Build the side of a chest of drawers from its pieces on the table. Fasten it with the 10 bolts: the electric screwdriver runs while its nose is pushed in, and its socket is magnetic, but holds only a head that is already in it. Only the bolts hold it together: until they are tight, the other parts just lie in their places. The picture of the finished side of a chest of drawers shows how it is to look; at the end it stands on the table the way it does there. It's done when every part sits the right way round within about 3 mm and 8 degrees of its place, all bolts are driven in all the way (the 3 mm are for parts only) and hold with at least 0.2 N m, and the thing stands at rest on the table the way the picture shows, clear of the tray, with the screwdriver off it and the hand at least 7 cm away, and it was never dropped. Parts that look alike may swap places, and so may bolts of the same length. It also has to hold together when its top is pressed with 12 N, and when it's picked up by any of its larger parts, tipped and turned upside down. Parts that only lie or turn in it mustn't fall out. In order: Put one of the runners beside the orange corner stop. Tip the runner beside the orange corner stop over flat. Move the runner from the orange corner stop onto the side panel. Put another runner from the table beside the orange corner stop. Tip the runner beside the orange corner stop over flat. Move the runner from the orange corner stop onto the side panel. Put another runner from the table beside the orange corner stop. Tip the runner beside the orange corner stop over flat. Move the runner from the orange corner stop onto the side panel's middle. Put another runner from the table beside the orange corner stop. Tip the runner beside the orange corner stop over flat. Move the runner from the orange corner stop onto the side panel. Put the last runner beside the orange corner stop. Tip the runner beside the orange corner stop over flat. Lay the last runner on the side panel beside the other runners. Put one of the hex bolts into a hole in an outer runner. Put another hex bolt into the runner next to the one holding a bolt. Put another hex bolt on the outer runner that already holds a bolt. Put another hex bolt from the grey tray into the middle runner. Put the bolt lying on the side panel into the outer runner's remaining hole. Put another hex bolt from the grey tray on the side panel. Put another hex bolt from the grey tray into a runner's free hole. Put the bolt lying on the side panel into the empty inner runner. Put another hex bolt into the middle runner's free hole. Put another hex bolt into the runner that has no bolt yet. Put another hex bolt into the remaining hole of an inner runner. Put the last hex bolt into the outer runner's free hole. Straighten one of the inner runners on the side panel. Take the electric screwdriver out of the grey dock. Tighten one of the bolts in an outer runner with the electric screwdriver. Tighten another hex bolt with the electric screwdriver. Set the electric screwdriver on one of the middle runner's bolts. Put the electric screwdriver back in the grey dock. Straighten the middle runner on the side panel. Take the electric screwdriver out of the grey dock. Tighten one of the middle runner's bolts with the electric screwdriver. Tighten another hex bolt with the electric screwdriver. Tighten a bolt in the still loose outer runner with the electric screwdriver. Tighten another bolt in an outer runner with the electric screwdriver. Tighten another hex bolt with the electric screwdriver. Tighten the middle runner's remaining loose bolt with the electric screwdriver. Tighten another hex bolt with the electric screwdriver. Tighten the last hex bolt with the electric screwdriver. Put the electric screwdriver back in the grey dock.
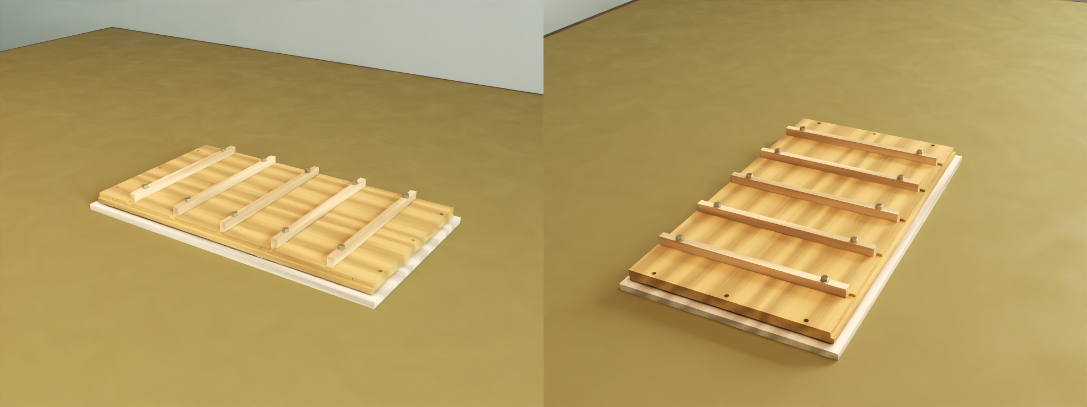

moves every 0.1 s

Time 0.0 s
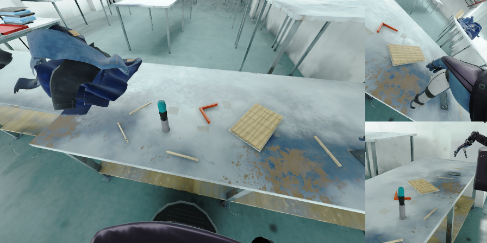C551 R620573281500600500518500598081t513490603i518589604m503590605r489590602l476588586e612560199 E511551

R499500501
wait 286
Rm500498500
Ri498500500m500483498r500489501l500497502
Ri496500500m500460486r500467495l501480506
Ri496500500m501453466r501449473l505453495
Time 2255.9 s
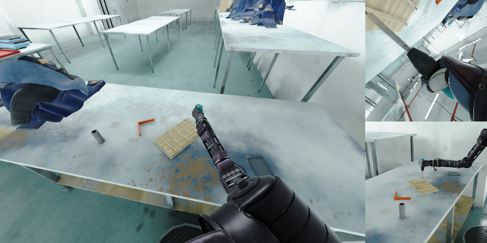C545 R530629405551500586414508551000t514538601i517544603m504539601r490540601l477552592e548622292 E466544

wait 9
Rl500498499
hold
hold
Rl501500500
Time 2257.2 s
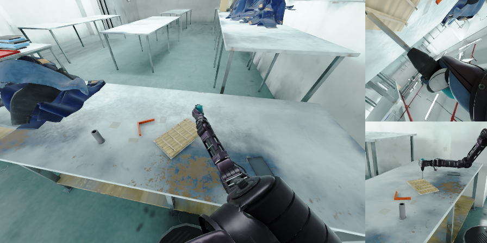C545 R530629405551500586414508551000t514538601i517544603m504539601r490540601l477551591e548622292 E466544

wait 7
Rl499500500
Rr500499499
hold
Rl501499500
hold
hold
hold
hold
hold
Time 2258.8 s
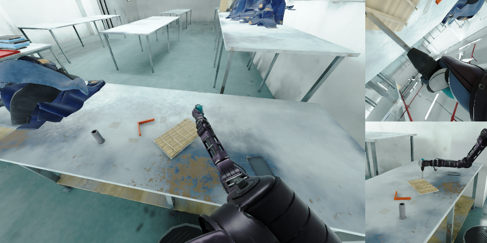C545 R530629405551500586414507551000t514538601i517544603m504539601r490539601l477552591e548622292 E466544

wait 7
Rr500500501
hold
Rr500501501
Rr500502501
hold
hold
Rr500499499
hold
Rr500498499
hold
hold
Rr500501500
R500498498
R500497498
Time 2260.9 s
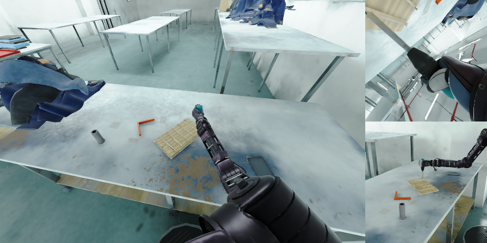C545 R530629405551500586414507551000t514538601i517544603m504539601r490540601l477552591e548622292 E466544

R499496499t505520490r501498499
R499495499
hold
R500497499
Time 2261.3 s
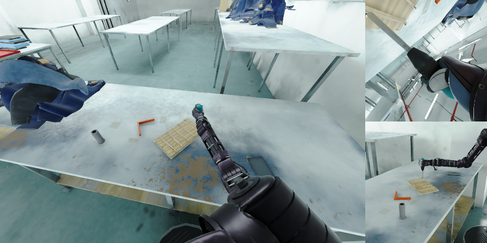C545 R530628405551500586414507551000t514538601i517544603m504539601r491539600l477552591e549622292 E466544

R500497499r499500500
Rl499500500
hold
Rr500501501
Rl501499500
hold
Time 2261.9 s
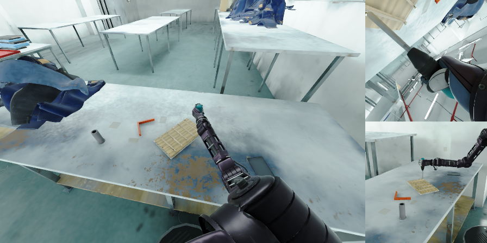C545 R530627405551500586414507551000t514538601i517544603m504539601r490540601l477552591e549621292 E466544

hold
hold
Rl500499500
hold
Rt504520490
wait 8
Rr500499499
hold
R501499499
R502499501499500501500
R504499503
R504498504498500501500
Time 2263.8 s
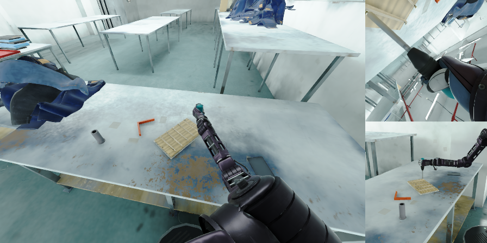C545 R531627406551501586414507551000t514538601i517544603m504539601r490539601l477552592e550621293 E466544

R504498504
R504498503
R503499503499500501500
R503499503
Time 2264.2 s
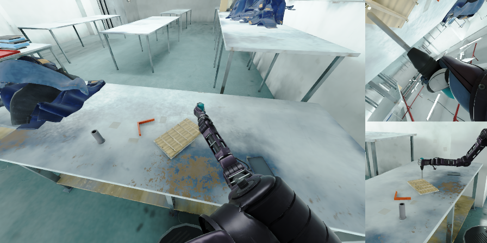C545 R533627408551503586414507551000t514538601i517544603m504539601r490539601l477552592e551619295 E466544

R502500502499500501500
R501502500
R499503499499500500500
R499504499
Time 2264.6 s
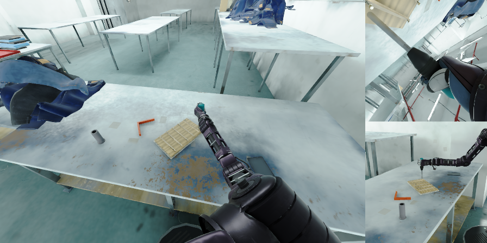C545 R533629409551504586414507551000t514538601i517544603m504539601r490539601l477552592e550619296 E466544

R499503499
hold
Rl501499500
hold
hold
hold
hold
hold
hold
Rr500501501
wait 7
Rl500499500
hold
hold
Rl500498500
hold
